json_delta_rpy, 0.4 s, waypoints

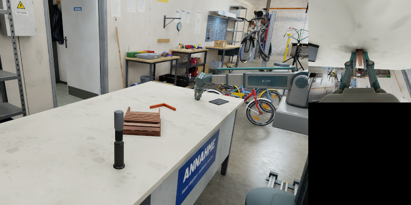R 743 -240 20, 25 -52 -82, 90 44 -1, 18. Base. Camera 84 1434 540, 51 -80 -31, -83 -55 4

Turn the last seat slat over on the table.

{"arm": {"position": {"x": 0.0, "y": 0.0, "z": 12.4}, "rotation": {"roll": 0.9, "pitch": 0.2, "yaw": 0.2}, "grip": 0.10}, "base": {"forward": 0.0, "left": 0.4, "turn_left": 0.0}}
